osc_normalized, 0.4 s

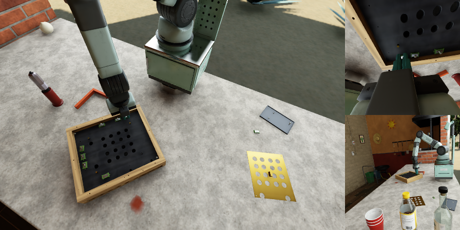R 353 -76 73, -8 -9 -99, 79 -61 0, 6. Camera 604 231 644, -51 -19 -84, -44 89 6

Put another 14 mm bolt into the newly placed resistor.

[-0.001, 0.000, -0.015, 0.000, 0.000, 0.000, 1.00]
